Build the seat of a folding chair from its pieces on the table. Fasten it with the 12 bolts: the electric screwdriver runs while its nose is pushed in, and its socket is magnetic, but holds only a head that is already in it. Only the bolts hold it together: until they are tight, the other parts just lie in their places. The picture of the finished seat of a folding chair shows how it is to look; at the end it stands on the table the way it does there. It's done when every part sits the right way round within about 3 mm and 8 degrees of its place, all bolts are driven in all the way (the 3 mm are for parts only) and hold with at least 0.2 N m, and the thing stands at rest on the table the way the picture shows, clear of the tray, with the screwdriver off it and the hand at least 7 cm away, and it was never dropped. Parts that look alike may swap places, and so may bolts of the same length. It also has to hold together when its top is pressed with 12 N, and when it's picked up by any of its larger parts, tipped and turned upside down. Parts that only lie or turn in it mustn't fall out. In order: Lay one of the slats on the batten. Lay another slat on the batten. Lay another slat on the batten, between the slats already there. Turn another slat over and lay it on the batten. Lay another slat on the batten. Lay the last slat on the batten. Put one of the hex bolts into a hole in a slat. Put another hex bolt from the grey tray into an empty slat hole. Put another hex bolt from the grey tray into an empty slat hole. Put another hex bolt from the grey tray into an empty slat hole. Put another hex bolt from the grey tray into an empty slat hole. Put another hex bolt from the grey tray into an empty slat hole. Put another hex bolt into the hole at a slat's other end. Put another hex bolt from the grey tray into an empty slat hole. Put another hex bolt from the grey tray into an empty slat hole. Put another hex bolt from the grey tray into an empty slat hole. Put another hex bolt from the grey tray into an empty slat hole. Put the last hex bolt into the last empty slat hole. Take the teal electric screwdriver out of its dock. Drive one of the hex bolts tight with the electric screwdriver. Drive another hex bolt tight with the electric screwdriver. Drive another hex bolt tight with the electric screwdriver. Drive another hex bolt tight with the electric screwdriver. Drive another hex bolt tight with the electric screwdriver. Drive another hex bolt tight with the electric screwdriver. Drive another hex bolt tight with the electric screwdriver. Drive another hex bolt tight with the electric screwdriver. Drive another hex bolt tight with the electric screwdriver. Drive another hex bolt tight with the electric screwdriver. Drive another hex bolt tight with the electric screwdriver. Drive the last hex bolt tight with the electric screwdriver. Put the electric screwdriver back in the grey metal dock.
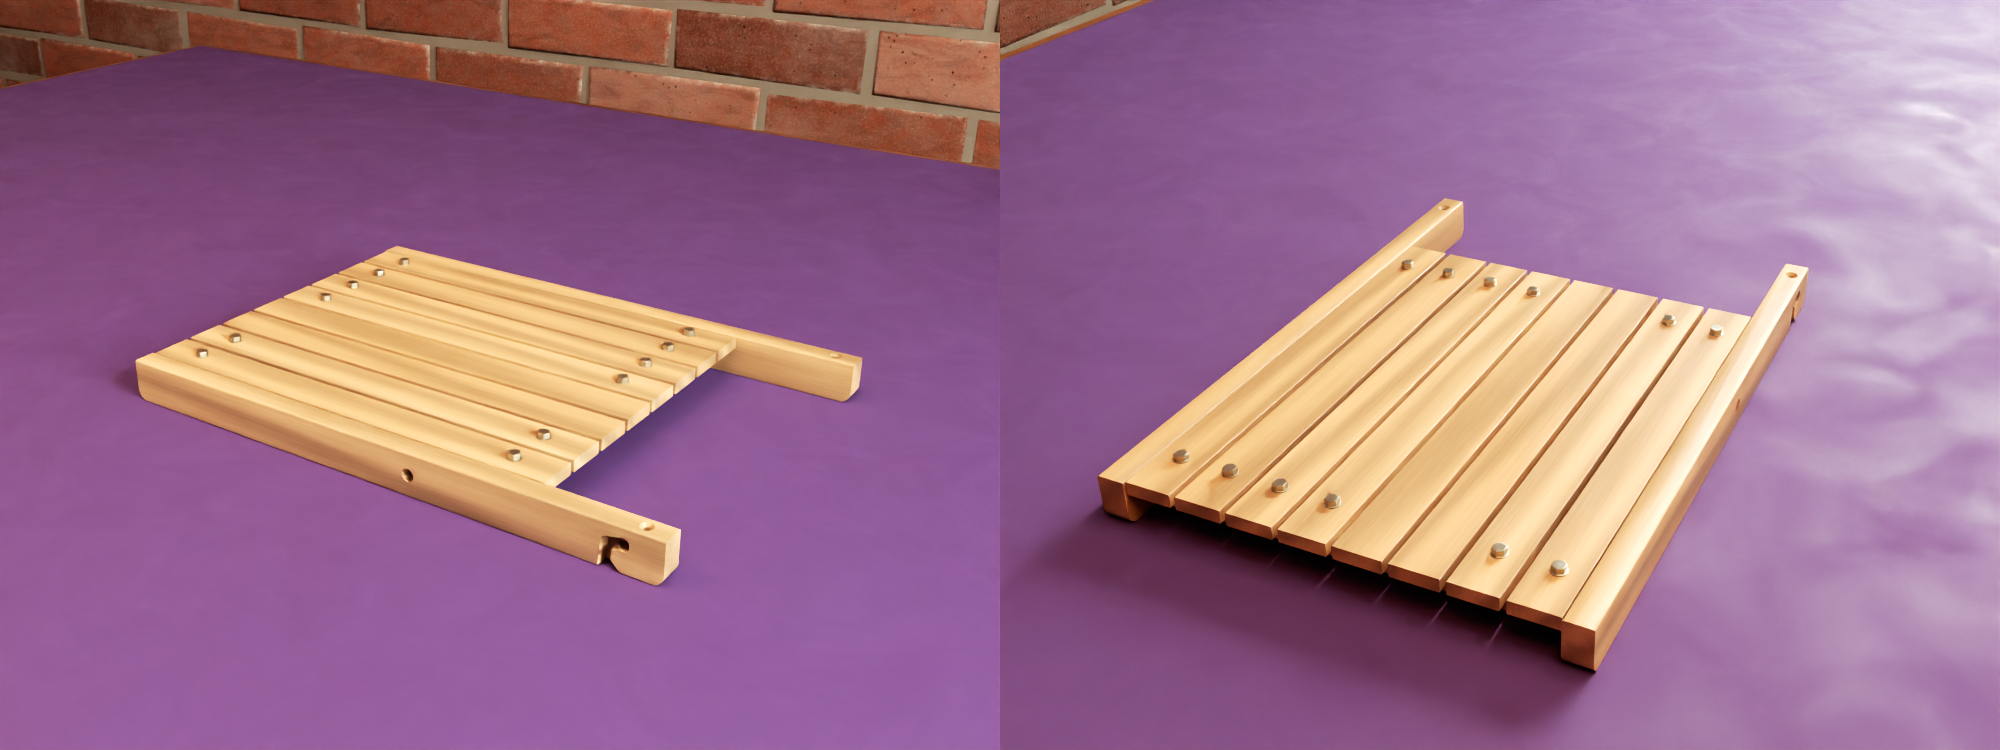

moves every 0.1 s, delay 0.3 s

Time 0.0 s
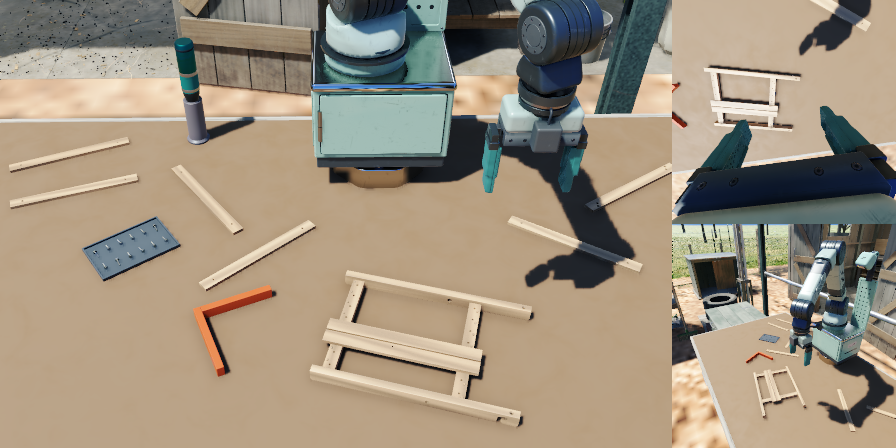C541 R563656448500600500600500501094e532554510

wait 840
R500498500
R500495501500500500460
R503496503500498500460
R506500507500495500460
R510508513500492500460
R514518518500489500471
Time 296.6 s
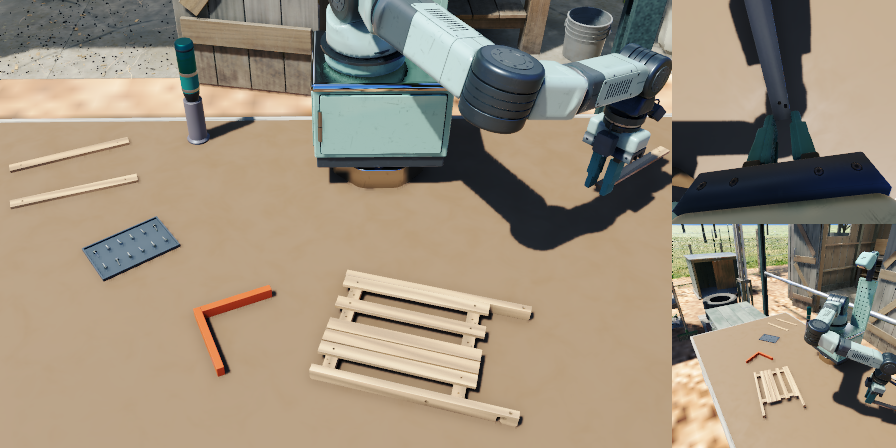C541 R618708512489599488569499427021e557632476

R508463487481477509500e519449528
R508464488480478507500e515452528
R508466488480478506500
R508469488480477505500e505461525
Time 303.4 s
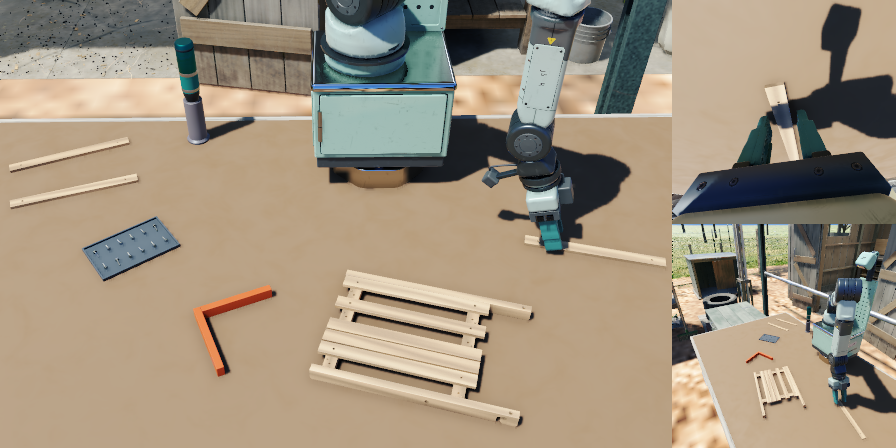C541 R596722491531595492525500597036e569586501

R515503496503500511500
R514504495503500511500
R514505496503500511500
R511505498502500508500
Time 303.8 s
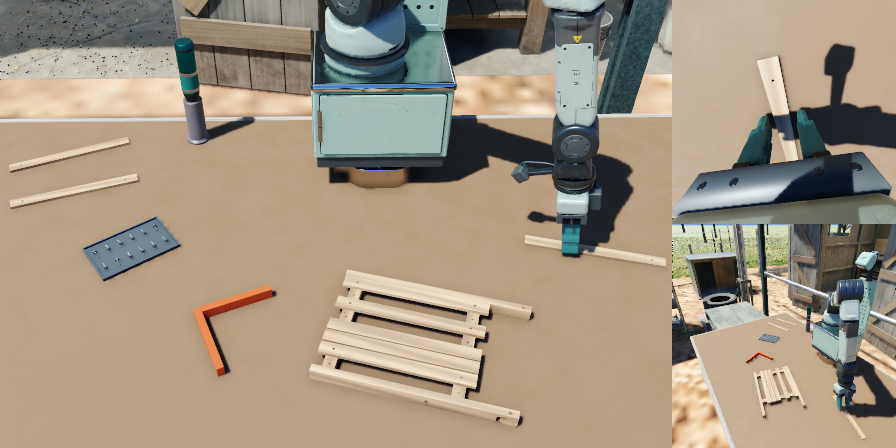C541 R603723489514599497525500597036e571587501

R505504499
R501504499
R500503499
R500502500
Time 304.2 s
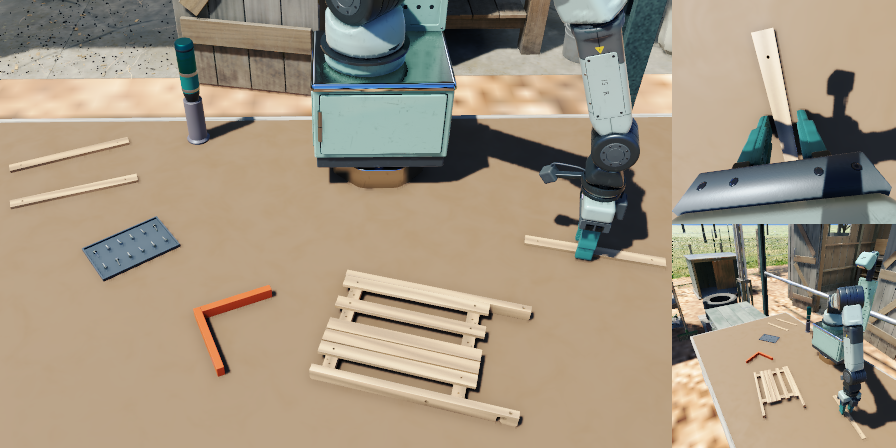C541 R608725488501600500525500597036e574593500

R499502500
hold
hold
hold
hold
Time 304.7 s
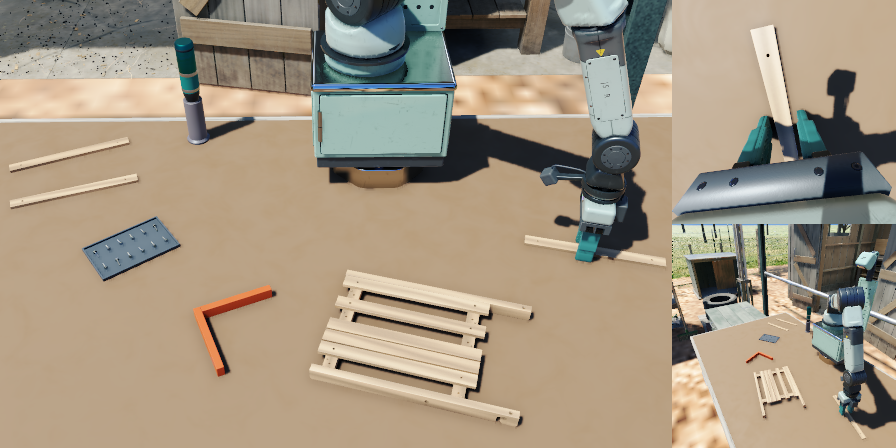C541 R608726488501600500525500597036e574594500

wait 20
R499502500500500501492
R499501500
R499500500
R500498500
R501497500
hold
R500499500
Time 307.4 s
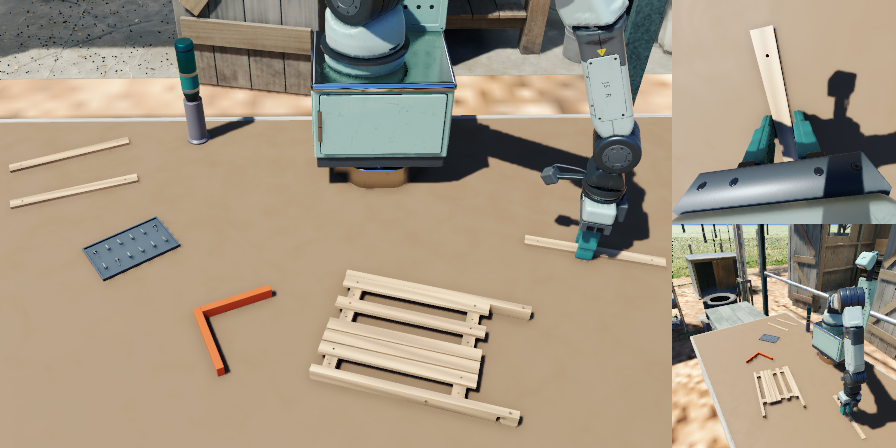C541 R608726488500600500525500597028e575594501

R500500500500500500486
hold
R500500500
hold
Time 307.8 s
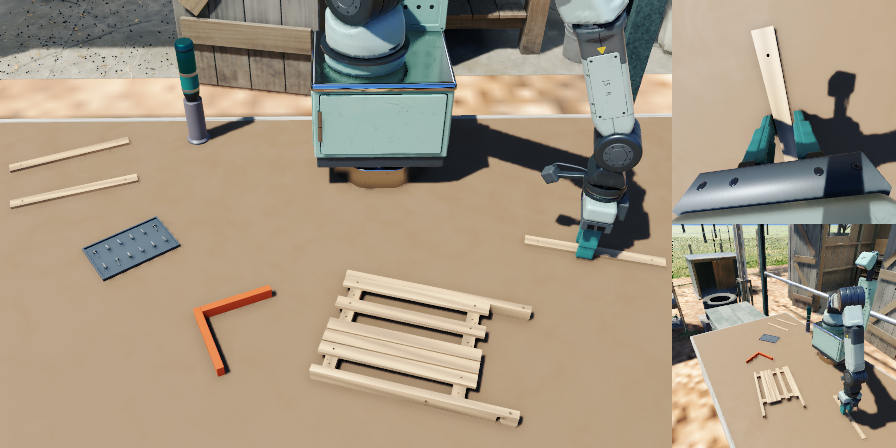C541 R608725488500600500525500597028e574593501

hold
R500500500500500500491
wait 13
R500499500
R500496500
R499492499
R496487498500504500500
R493483497500509500500
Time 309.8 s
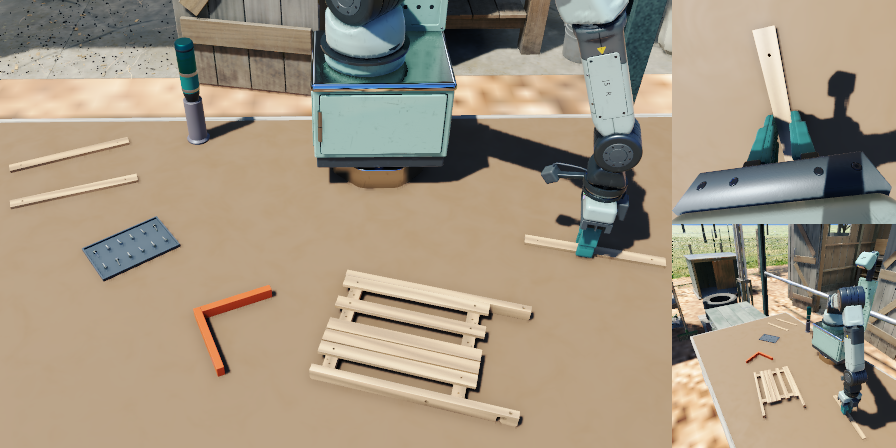C541 R608725488500600500525500597020e574593501

R487482494500516500500
R482484491500522500500
R478486489500526500500
R476488488500529500500
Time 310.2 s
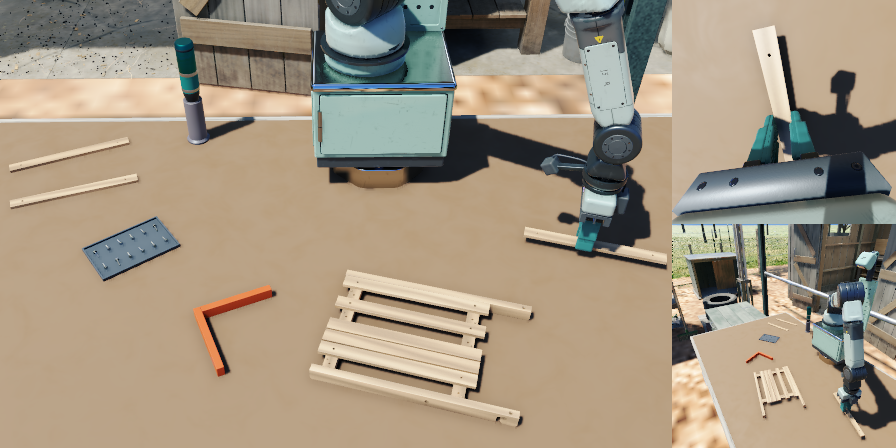C541 R607720487500600500531500595020e572588501

R475490487500530500500
R476493487500529500500
R475495486500530500500
R476497486500530500500
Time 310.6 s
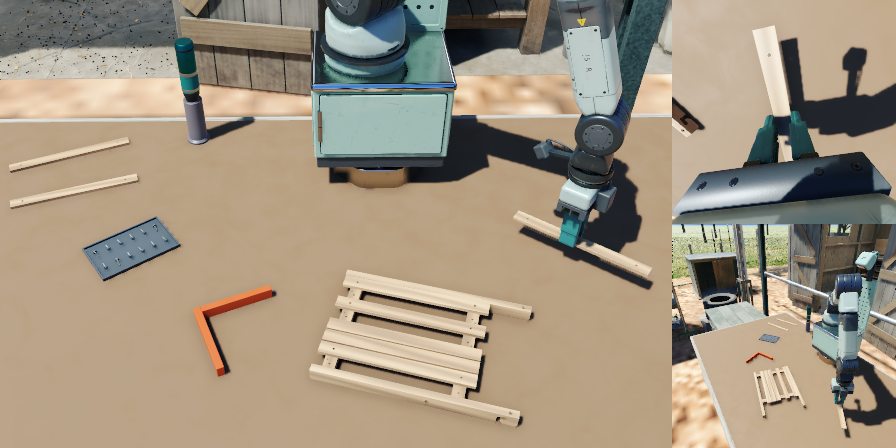C541 R599714483500600500560500580020e567581502

R476499487500530500500
R475500487500530500500
R474500487500530500500
R474500488500530500500
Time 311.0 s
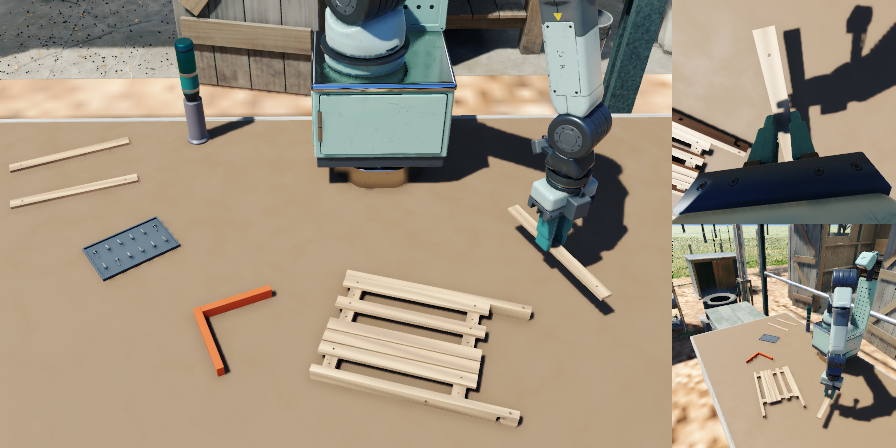C541 R587711477500600500592500540020e562578500

R474500489500530500500
R474500489500530500500
R475500488500529500500
R475500487500530500500
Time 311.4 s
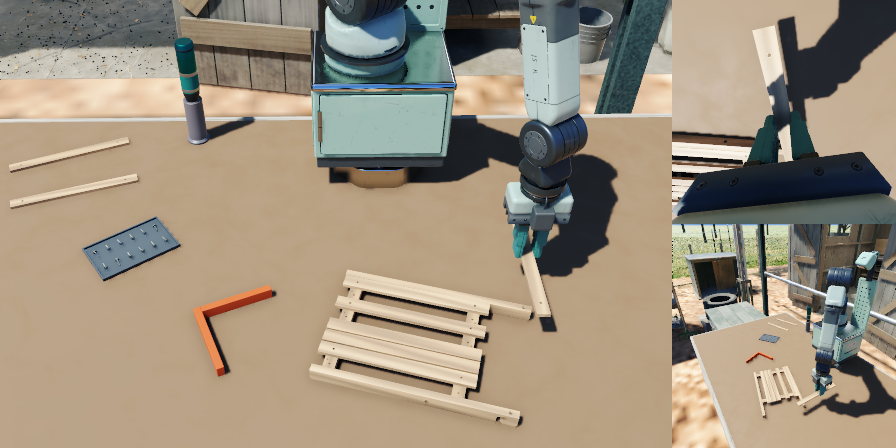C541 R576711471500600500600500495020e558577497

R475501487500530500500
R475501488500530500500
R475500488500530500500
R476500488500530500500
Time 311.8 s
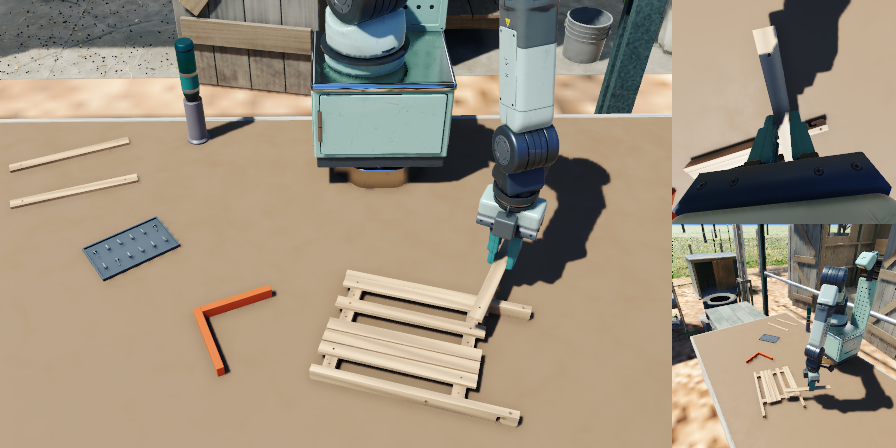C541 R564711466500600500587500451020e553577494

R476501487500530500500
R475501486500530500500
R475501487500529500500
R475501488500530501500
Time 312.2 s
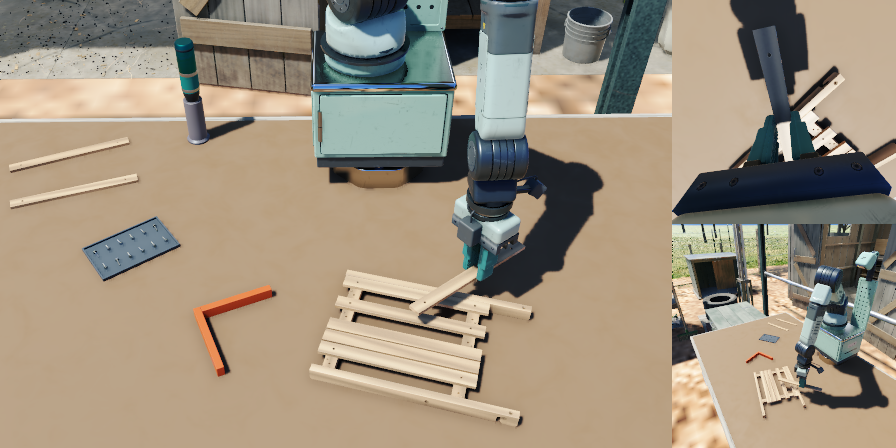C541 R554711460500600500557500418020e549577491

R475501489500529501500
R476502488500528500500
R481505490500523500500
R486507492500518500500e492507491
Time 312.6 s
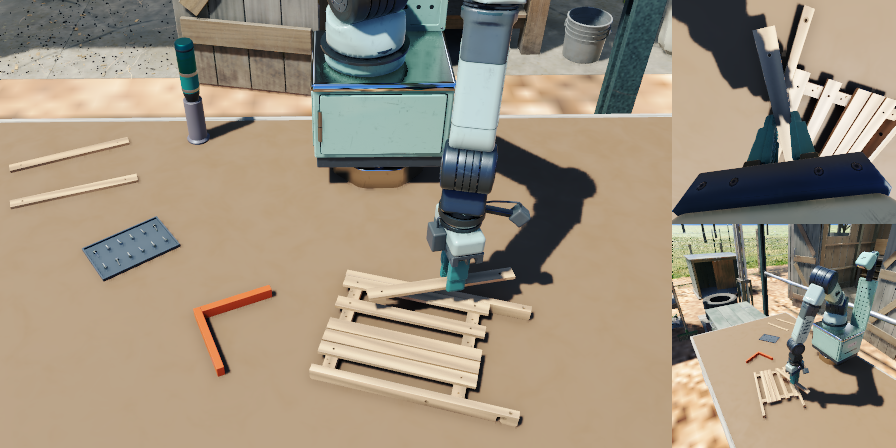C541 R543712455500600500514500401020e545579488

R491509495499511500500
R495510498499505500500
R499508500
R500506500
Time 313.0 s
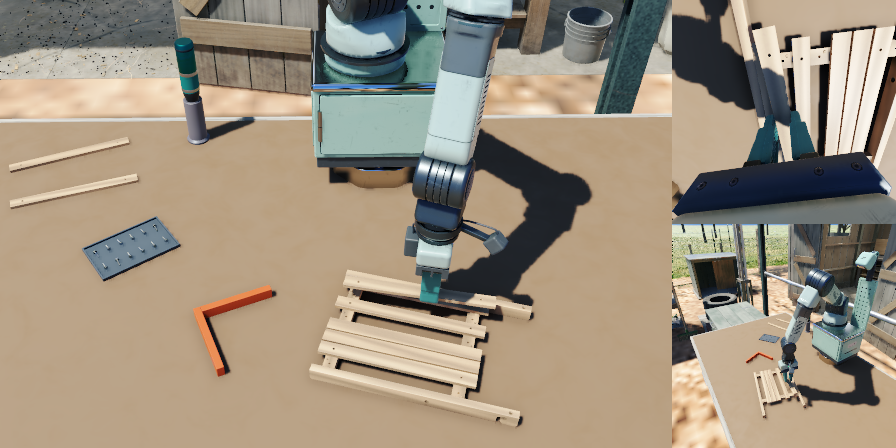C541 R535713451500600500481500402020e542581485

R500503500500500500500
hold
hold
hold
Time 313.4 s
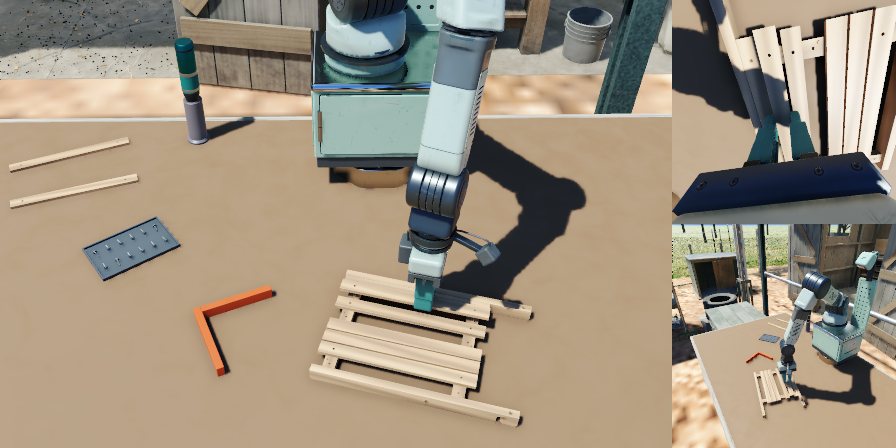C541 R533717450500600499474499404020e541584482

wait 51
R500501500
R499503500500501500500
R499504500
R500505500
R500505500
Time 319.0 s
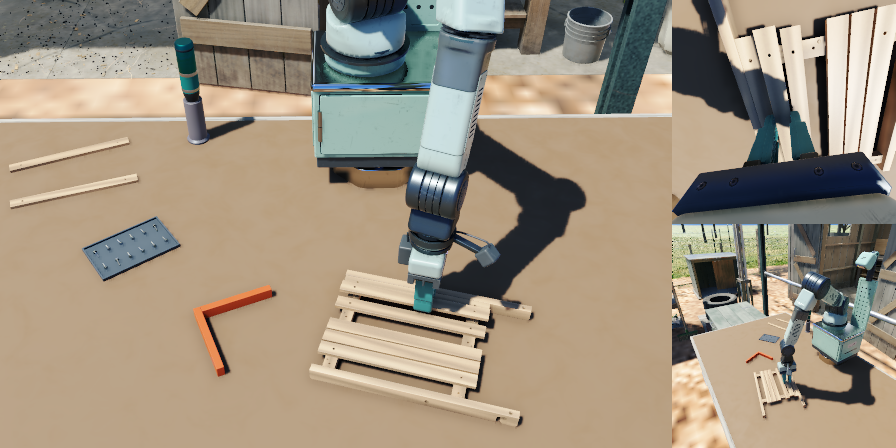C541 R533718450500600499473499404020e541584482

R500504500
hold
R500501501
hold
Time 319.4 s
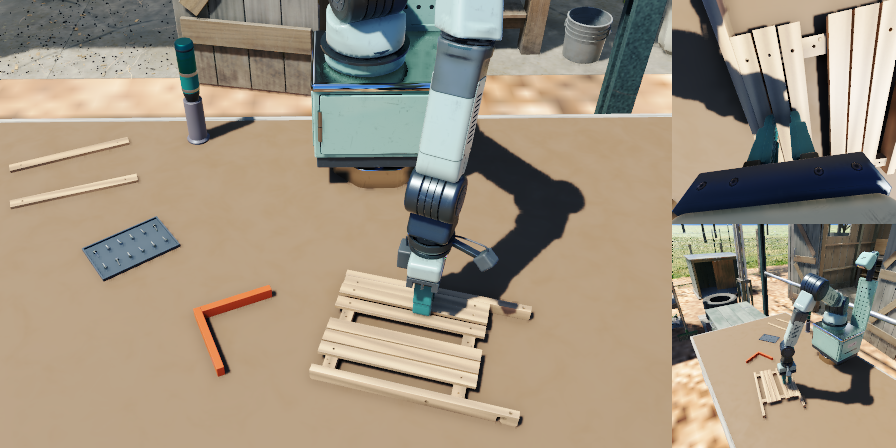C541 R533720450500600499473499404020e540586481

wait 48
R500500500500500500514
R500500500500500500504
hold
hold
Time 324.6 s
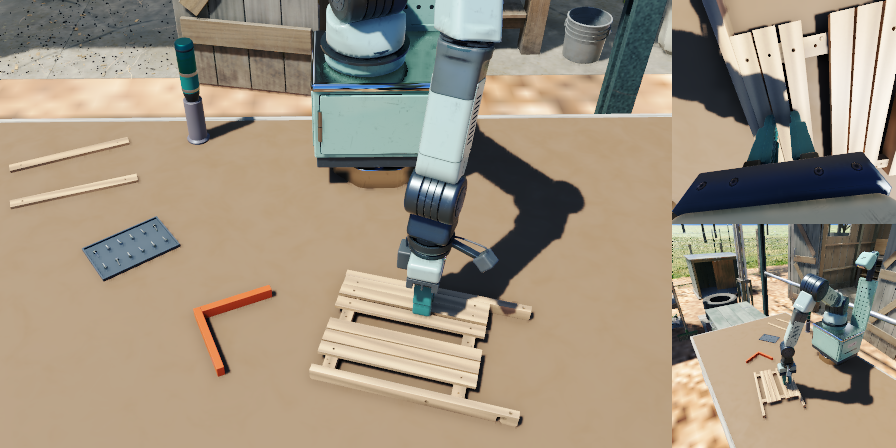C541 R533720450500600499473499404020e540586481

hold
hold
hold
hold
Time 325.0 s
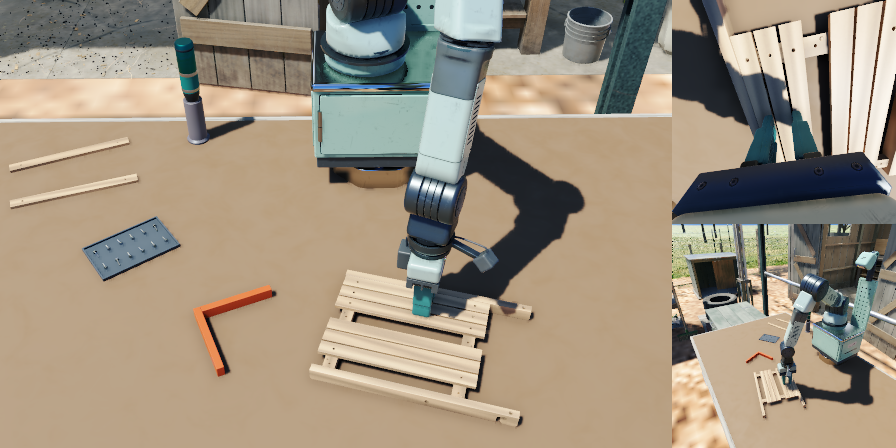C541 R533720450500600499473499404024e540586481

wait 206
R499497500
R498493500500500500512
R493490503500499500500
R486489506501498500500
R476490511500497500500
R467491515500496500500
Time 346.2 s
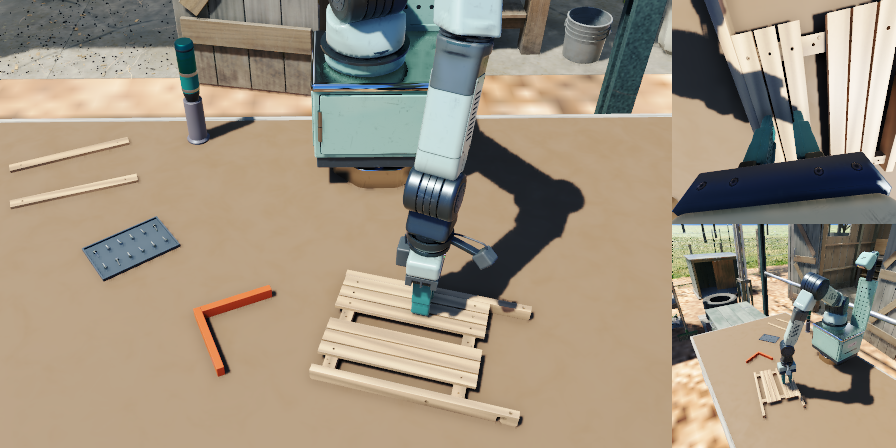C541 R532718450500600499473499404034e540585481

R461493517500496500500
R459496518500496500500
R458497520500496500500
R456496520500495500500
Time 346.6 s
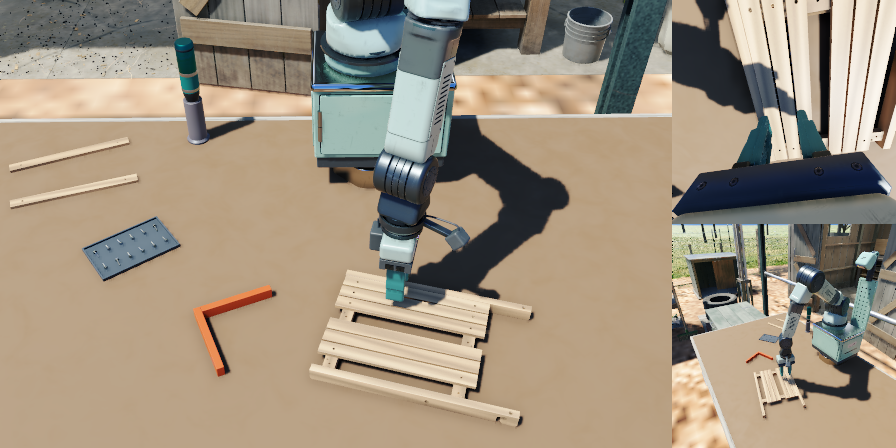C541 R520714455500600499478499403036e531579482

R457497519501495500500
R458498518501495500500
R459499520500495500500
R458499522500496500500
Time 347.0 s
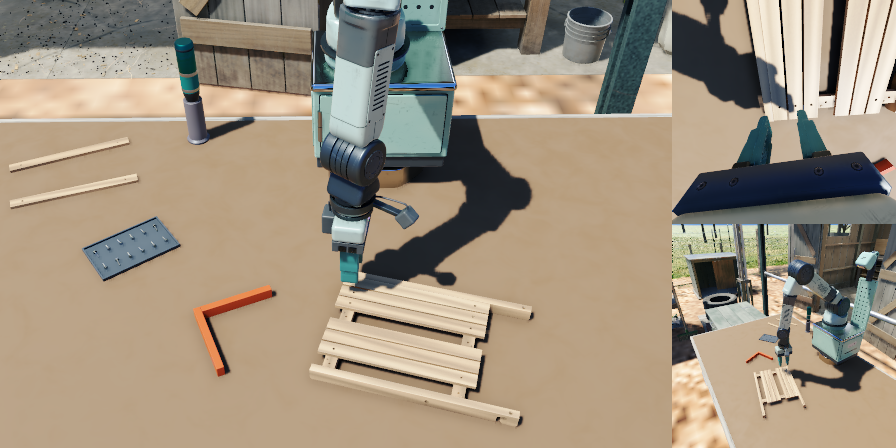C541 R501712464500600499484499401036e512575482

R457499522500496500500
R458499520500495500500
R459500520500495500500
R459500520500496501500
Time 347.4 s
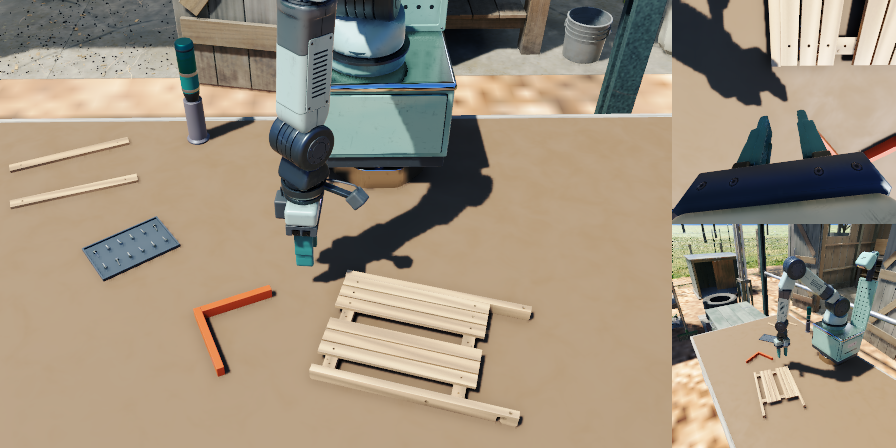C541 R483712473500600500491500400036e493573486

R460501520500496501500
R459501520501495500500
R458501521501495500500
R460500520500496500500
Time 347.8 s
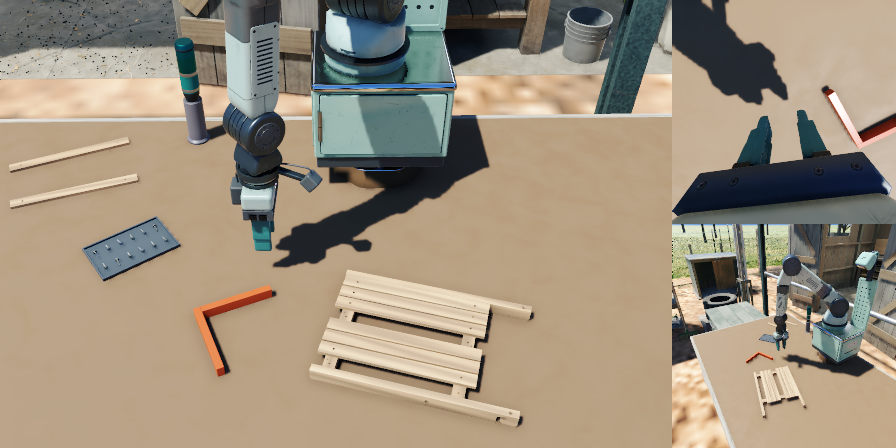C541 R465712481500600499499499400036e476573493

R459500521500496500500
R461500521500495500500
R459500521500495501500
R457499521500495501500
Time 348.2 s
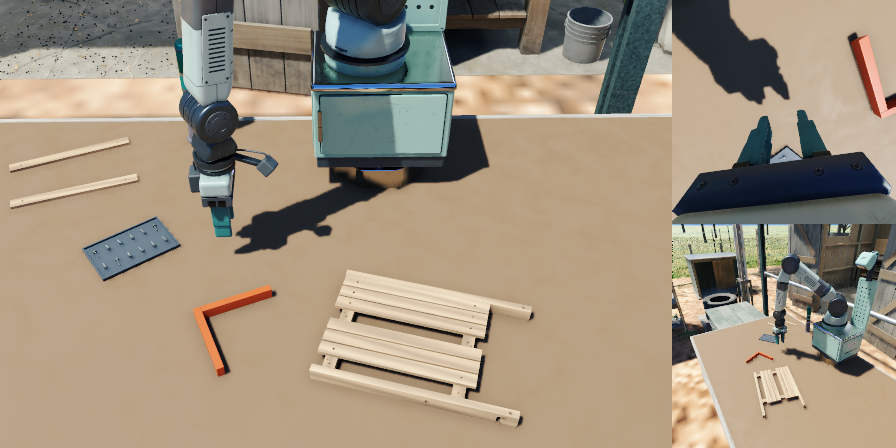C541 R446712490500600500505500400036e463574501

R458500521500496500500
R458501522500496500500
R459501523500495500500
R459501524500495500500
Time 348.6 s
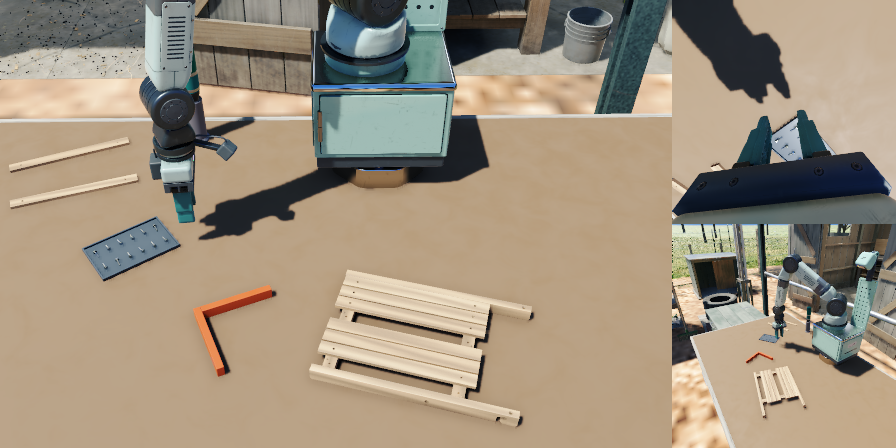C541 R428712499500600500513500401036e452575511

R460502523500496500500
R460503523500496500500
R460502522500495501500
R459503523500495501500
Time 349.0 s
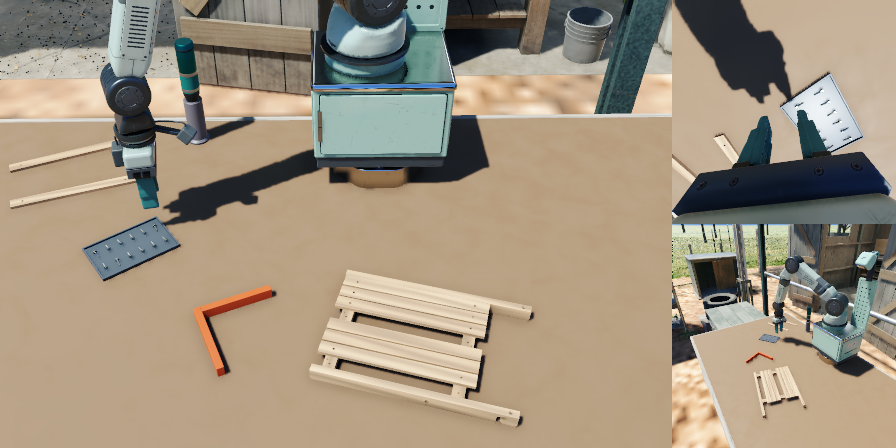C541 R410712510500600500520500402036e443579522

R459504523500495500500
R460505522500496500500
R462506521500496501500
R465508520500496501500
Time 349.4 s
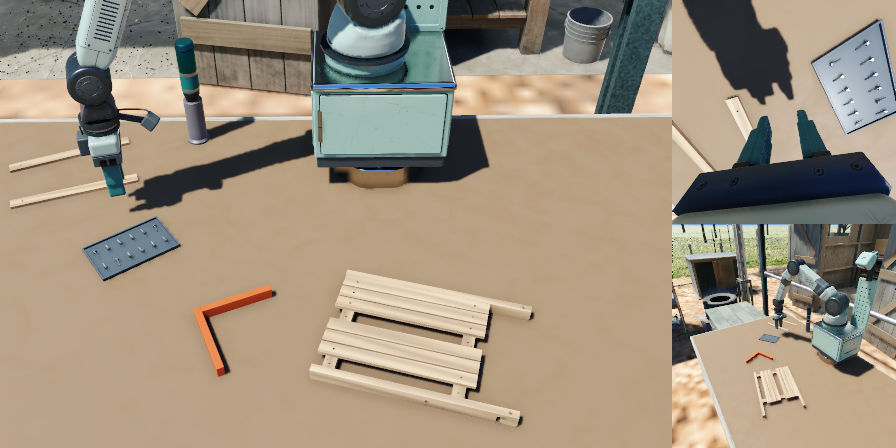C541 R392714520500600500527500404036e435585531

R471509516500497500500
R480510511500498500500
R490509506
R497507503
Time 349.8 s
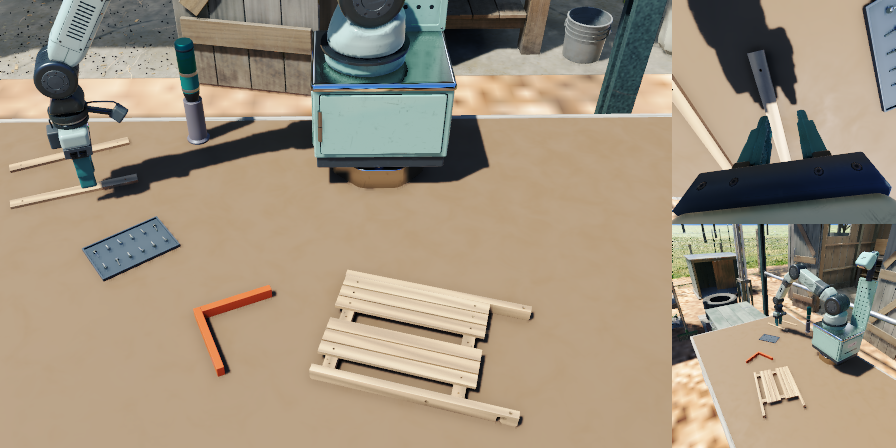C541 R376717529500600500533500406036e428594539

hold
hold
hold
hold
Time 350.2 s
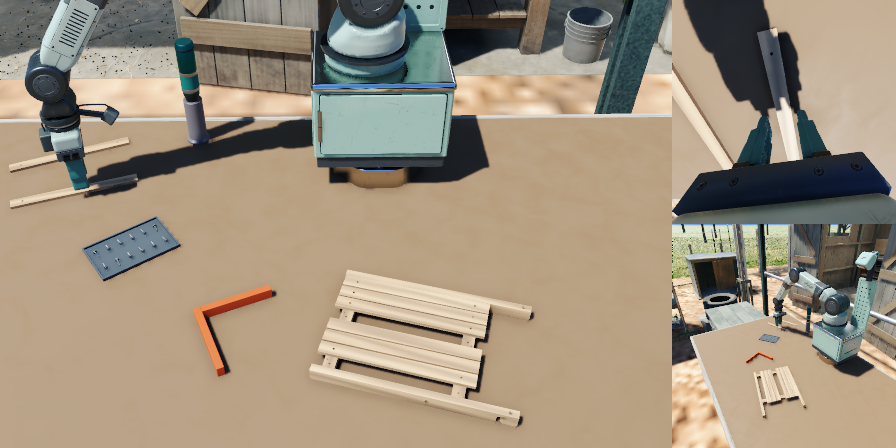C541 R372720531500600500534500406036e425600542

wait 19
R500502500
R500505499
R500507499
R501509500
R501510501
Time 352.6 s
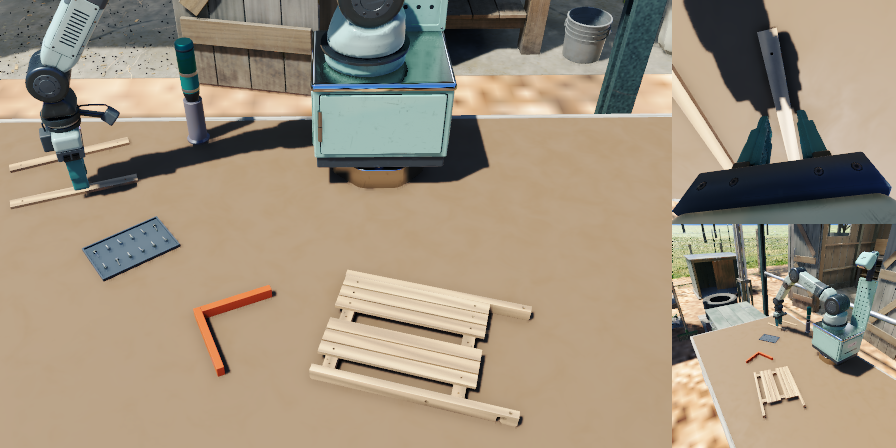C541 R372720531500600500534500406036e425600542

R501508500
R500505500
R500503500
R500502500
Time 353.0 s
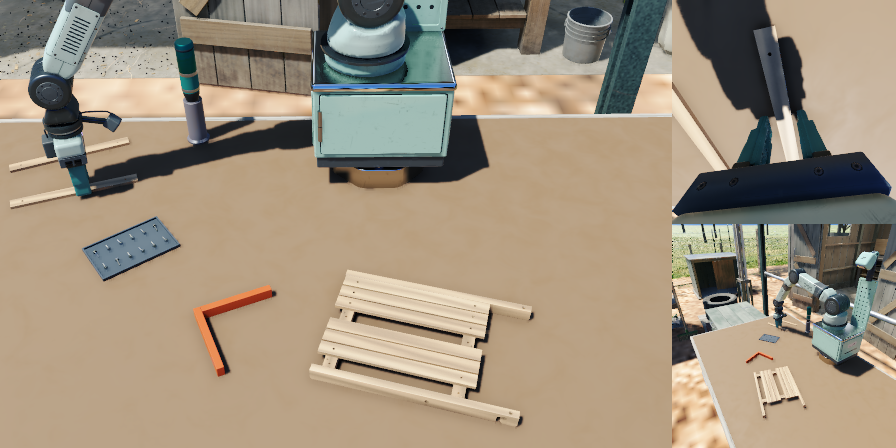C541 R372724531500600500534500406036e424603541

R500502500
hold
hold
hold
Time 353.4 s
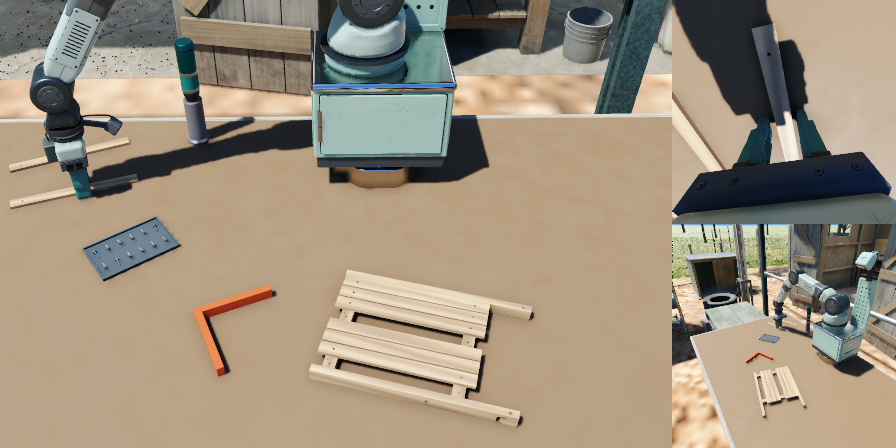C541 R372726531500600500534500406036e424604541

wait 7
R500500500500500500492
hold
R500498500
R500497500
hold
R500499500
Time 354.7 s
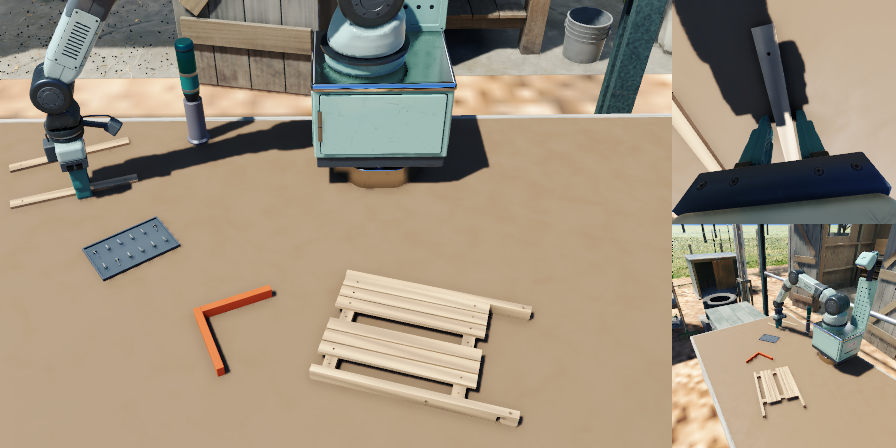C541 R372726531500600500534500406028e424604541

R500499500500500500486
hold
hold
hold
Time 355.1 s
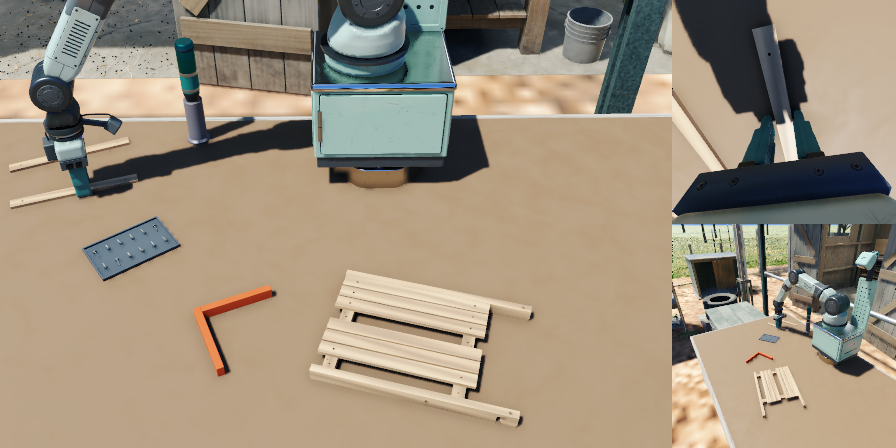C541 R372725531500600500534500406022e424604541

hold
R500500500500500500490
hold
hold
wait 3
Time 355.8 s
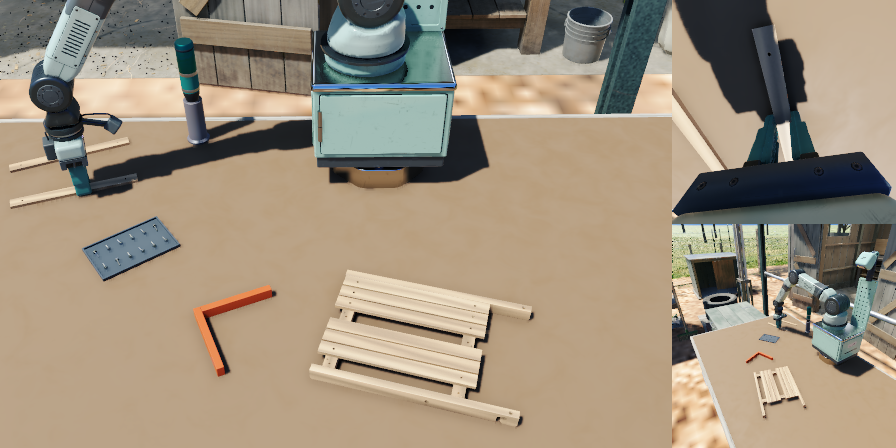C541 R372725531500600500534500406020e424604541

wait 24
R500497500
R500493500
R500485499
R501476498499499500500
R503468496496498500500e508474513
R505463494494498501500
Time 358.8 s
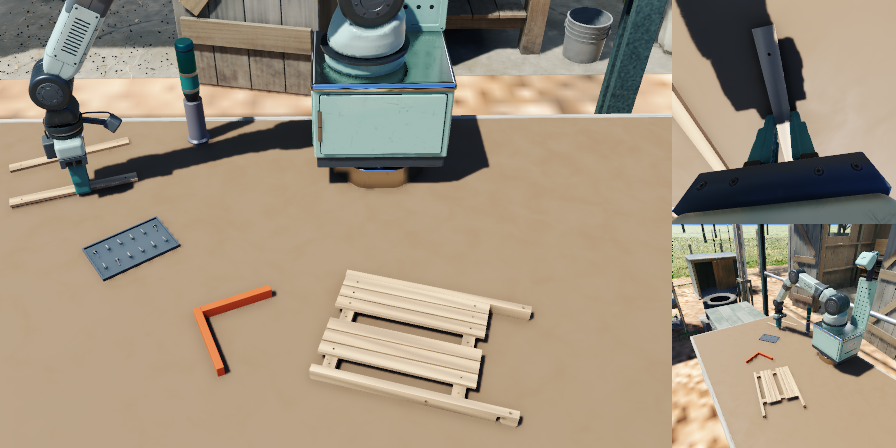C541 R372724531500600500534500406020e424603541

R508459492493497501500
R512455489491496501500
R514455488489495501500
R515457487488494501500
